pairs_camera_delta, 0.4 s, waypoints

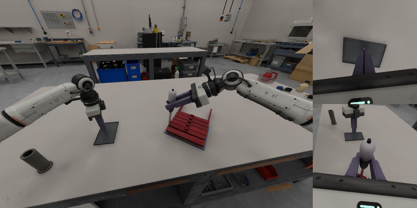R 60 3 494, -82 34 46, 21 -56 80, 30. L -281 129 555, 1 82 58, -43 -51 74, 2. Base. Camera 458, 0 -82 -57

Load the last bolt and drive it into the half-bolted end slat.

R: position x=+0 y=+4 z=+3 rotation rx=-0.3 ry=+0.1 rz=-0.2 grip=-10 | L: position x=+1 y=-9 z=-6 rotation rx=+0.0 ry=+0.0 rz=-0.1 grip=-2 | base forward=+0 left=+0 turn_left=+0.0
